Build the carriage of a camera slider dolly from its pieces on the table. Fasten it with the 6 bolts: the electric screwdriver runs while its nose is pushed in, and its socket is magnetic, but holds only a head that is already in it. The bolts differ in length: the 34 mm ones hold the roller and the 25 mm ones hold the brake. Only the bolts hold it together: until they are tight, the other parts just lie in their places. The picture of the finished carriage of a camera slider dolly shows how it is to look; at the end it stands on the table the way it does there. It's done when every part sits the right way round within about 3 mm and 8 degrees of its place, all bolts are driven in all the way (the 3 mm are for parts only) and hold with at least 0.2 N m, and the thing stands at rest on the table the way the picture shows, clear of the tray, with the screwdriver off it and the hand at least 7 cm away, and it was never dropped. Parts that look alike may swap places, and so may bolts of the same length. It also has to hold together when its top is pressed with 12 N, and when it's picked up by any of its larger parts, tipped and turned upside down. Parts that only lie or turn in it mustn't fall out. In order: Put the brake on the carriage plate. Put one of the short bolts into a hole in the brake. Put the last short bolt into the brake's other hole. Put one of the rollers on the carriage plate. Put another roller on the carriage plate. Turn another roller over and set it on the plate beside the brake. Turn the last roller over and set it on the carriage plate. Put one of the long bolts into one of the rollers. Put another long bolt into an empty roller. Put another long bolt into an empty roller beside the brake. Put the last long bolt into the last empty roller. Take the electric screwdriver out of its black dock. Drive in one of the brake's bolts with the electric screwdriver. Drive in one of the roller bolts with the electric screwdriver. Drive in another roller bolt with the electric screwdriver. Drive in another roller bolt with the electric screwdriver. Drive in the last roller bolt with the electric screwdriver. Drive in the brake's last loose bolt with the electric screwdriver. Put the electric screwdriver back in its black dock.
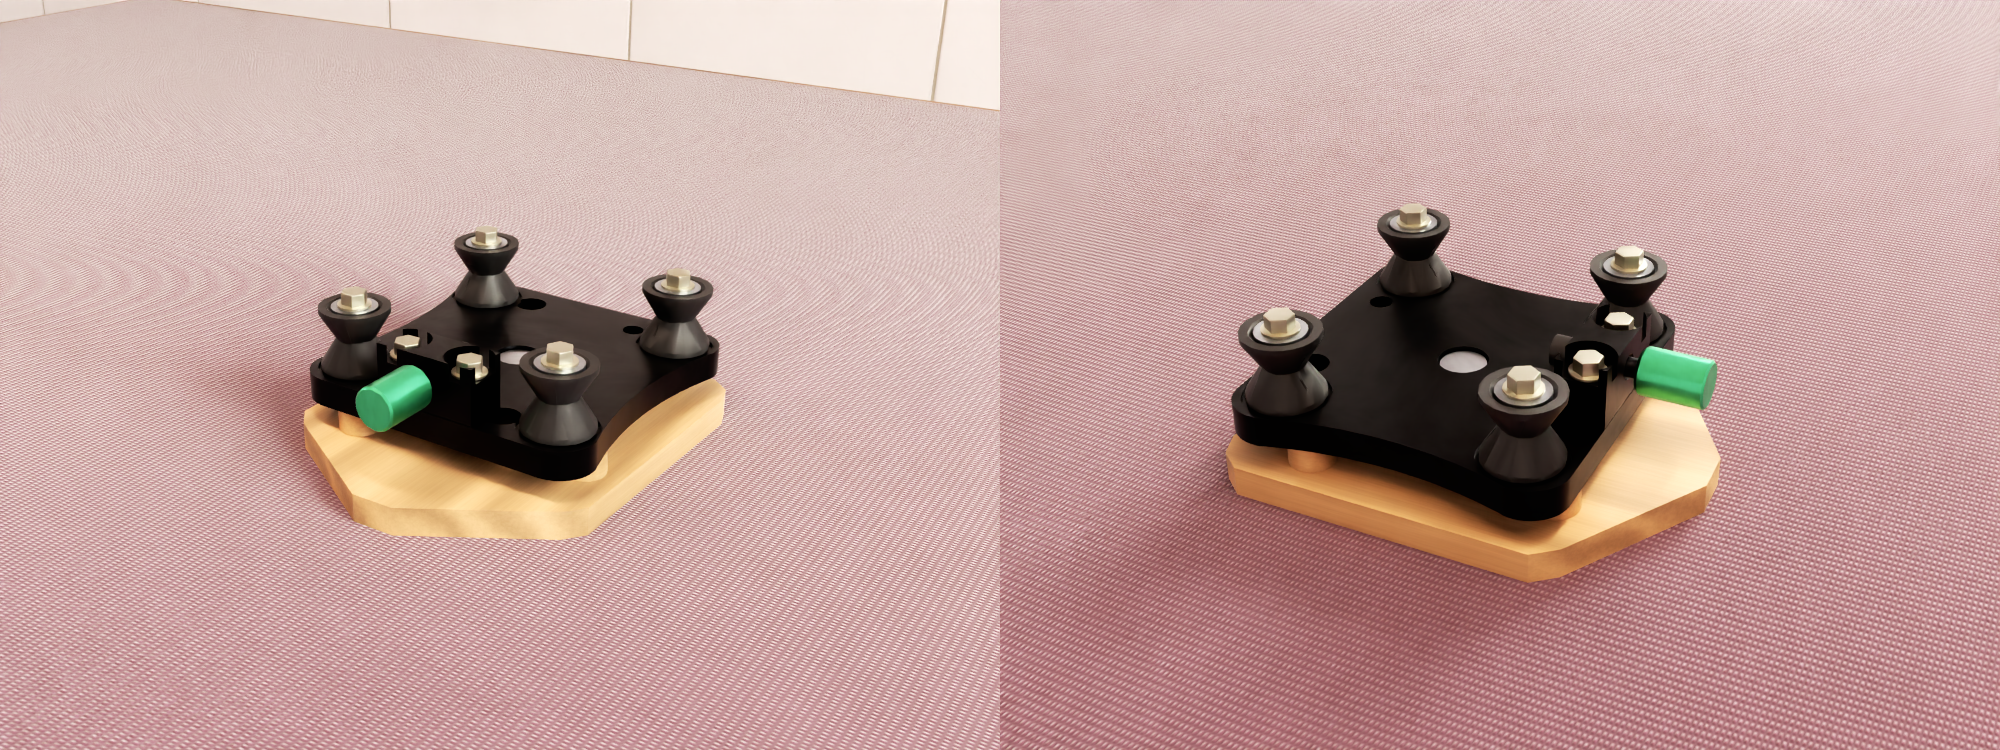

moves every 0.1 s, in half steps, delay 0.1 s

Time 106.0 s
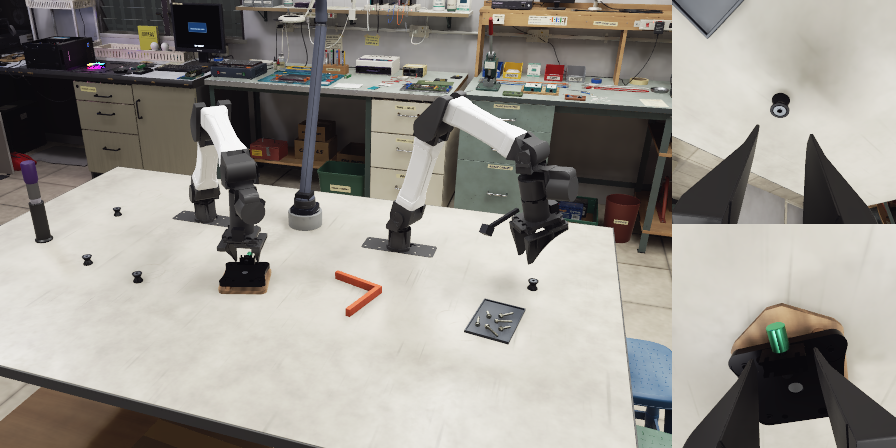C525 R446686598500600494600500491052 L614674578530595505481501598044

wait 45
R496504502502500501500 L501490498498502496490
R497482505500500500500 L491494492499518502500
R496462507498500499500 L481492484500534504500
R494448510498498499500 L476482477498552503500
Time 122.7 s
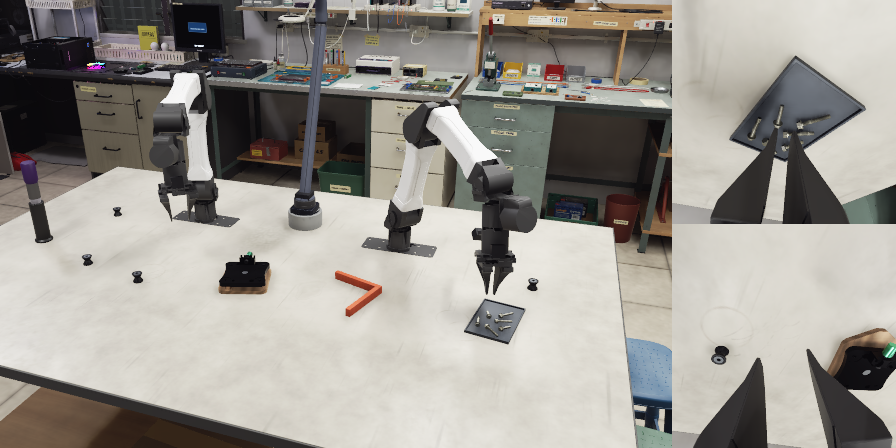C525 R401665615508597477595499531040 L587683551501594466599495489013

L494566487501500503500
L494558487
L492548490
L489538491
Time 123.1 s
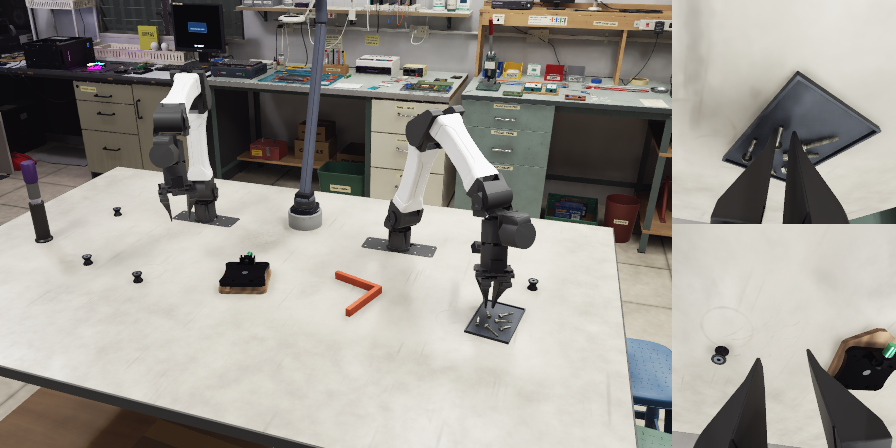C525 R401665615508597477595499531040 L587691549500594467599496489013

L489530496502500504500
L489526496
hold
L490524497502498504496
hold
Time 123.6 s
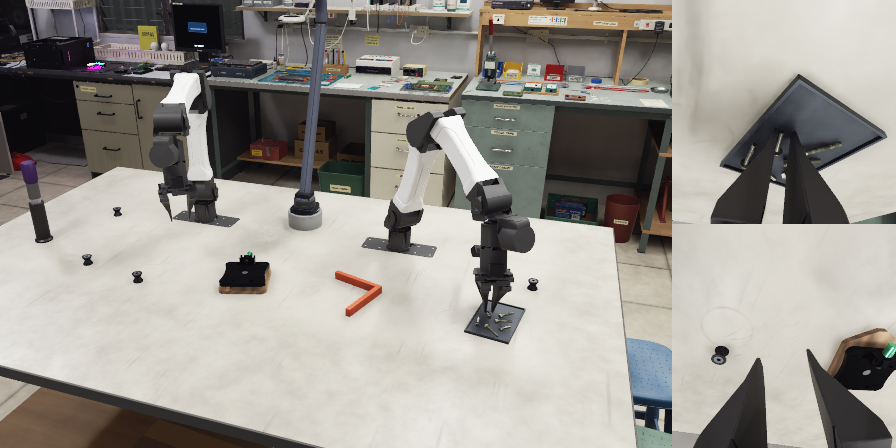C525 R401665615508597477595499531040 L587693549500594466599496489013

L490524497503498502497
hold
hold
hold
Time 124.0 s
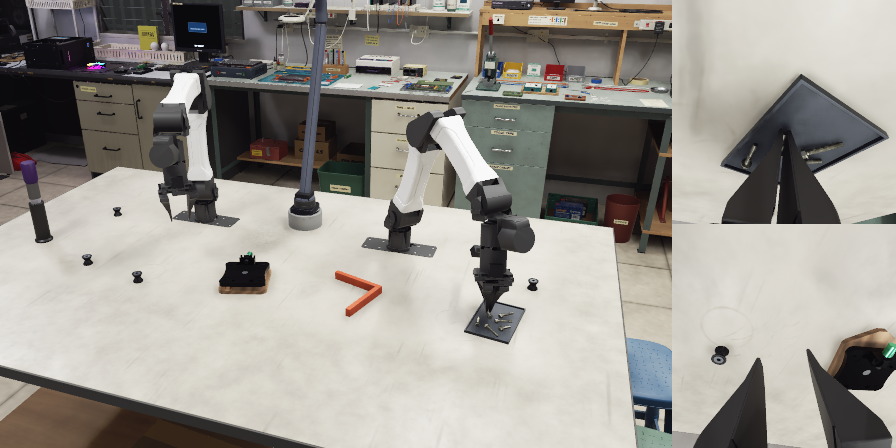C525 R401665615508597477595499531040 L587693549500594466599496489004

L492522498503500502497
hold
hold
L492524498502500504504
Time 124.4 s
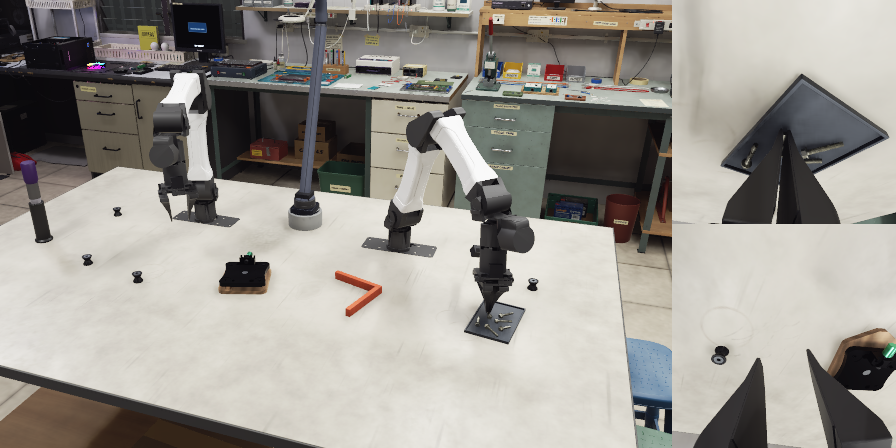C525 R401665615508597477595499531040 L587693549500594467599496489004

hold
hold
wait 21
R505496496495502497494 L493516500
R516494484494518494500 L496492502500500500500
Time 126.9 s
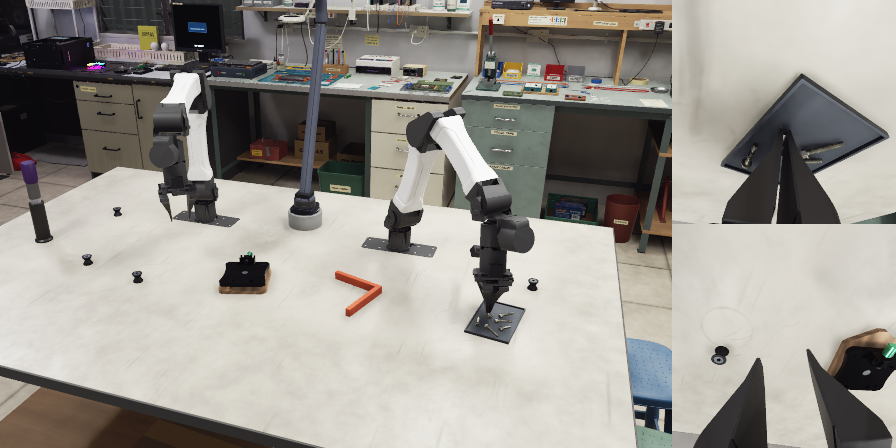C525 R401665615508597477595499531040 L587693549500594466599496489004

R533492468491536488494 L497470501497502501500
R552484452487554478500 L489452491493508500500
R570474432482566471494 L478436478486516501500
R592462410477574463500 L462426454473526498500
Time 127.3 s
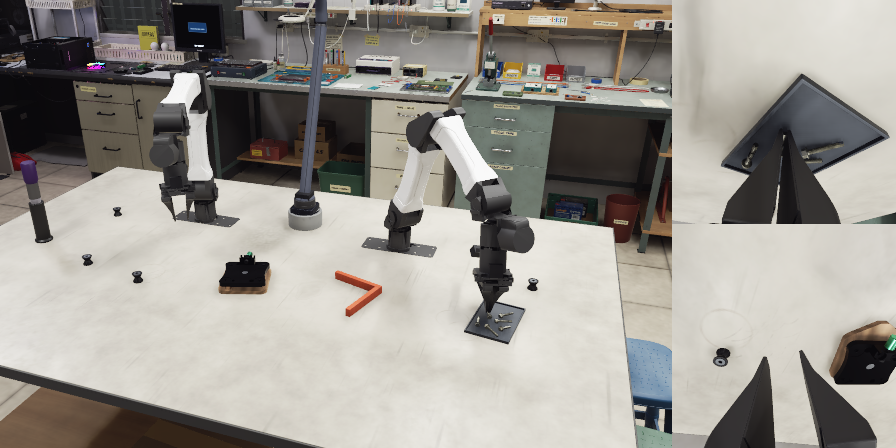C525 R403665614508597476598497522028 L587693549500594467599496489004

R609452397476578458500 L442418429461536496500
R622446388476578451500 L410418412453548493500
R630440386477578445500 L385424407447558495500
R633434385480578439500 L363434417446564496500
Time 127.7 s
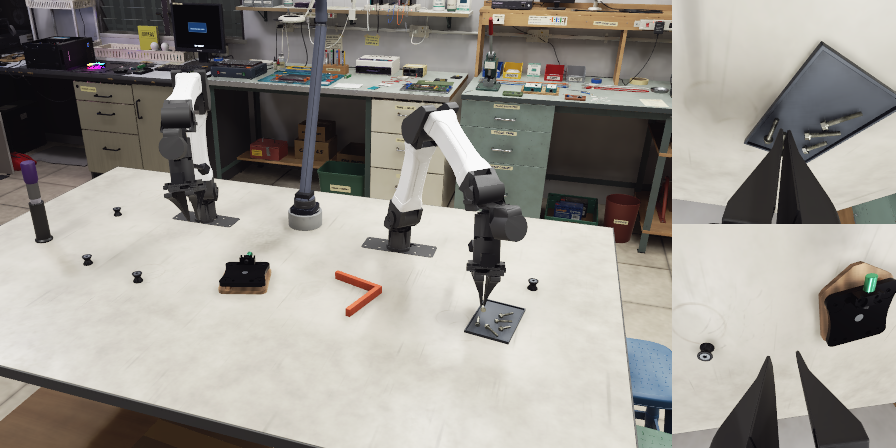C525 R414661604512593464599484493022 L581685544497591458598494479004

R635428389482576436500 L350442432448566497500
R642420393485574431500 L344440445447568499500
R645414400487572427500 L340434452445568498500
R648404411492568423500 L339426458442568500500
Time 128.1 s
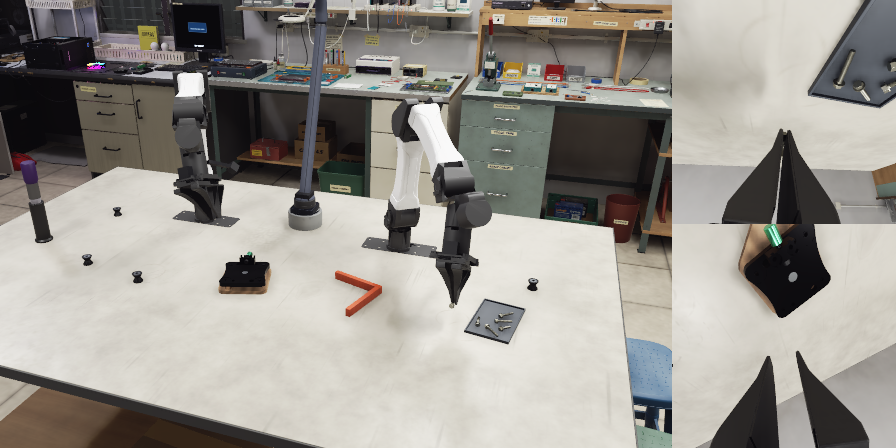C525 R431653592520585452586461466022 L561679535484581444588486454004

R646398417494564420500 L336424464442568500500
R642394424496556421500 L336424475441566502500
R635398429495548425500 L339426486442566503500
R625414437496536435500 L340428503443566506500
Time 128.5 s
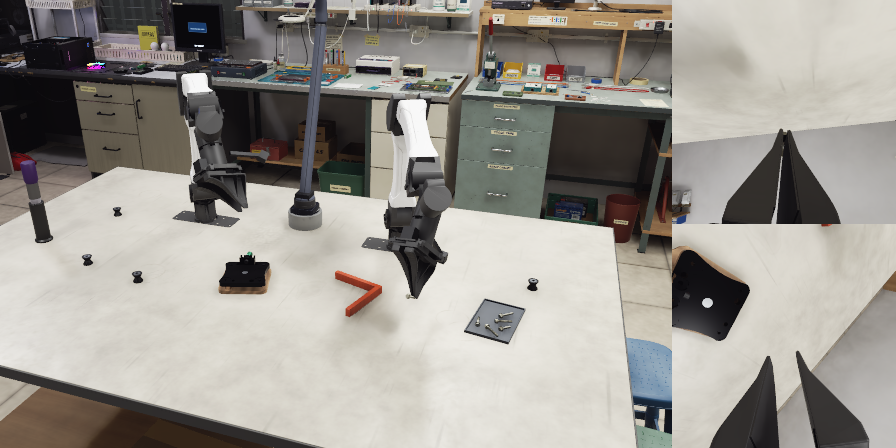C525 R450641582531575442558437449022 L538671531465568435571474434004

R611436445497524445500 L344424517443566506500
R588464452498516460500 L344418533442566508500
R566484460500510472500 L343414547441566509500
R545496466 L346412560443566510500
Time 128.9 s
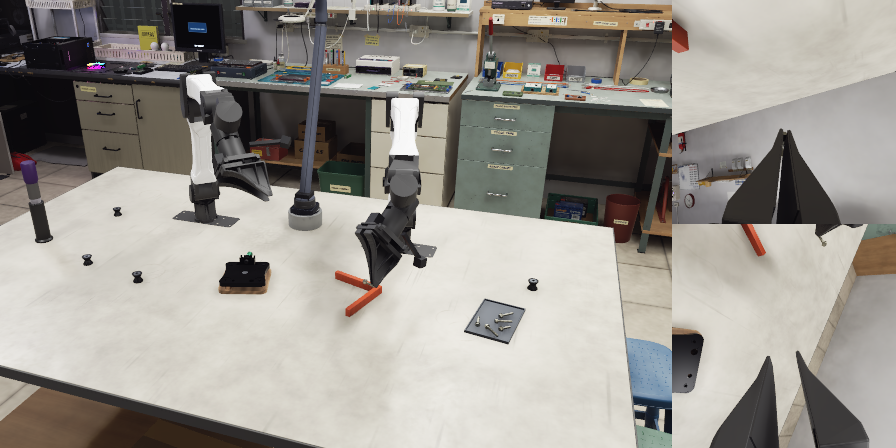C525 R465632576540566436534425444022 L517664533445553436551461424004

R531498474 L353414572442566512500
L362416584444566513500
R518490485498500492500 L372420594445564514500
L379426603447562515500
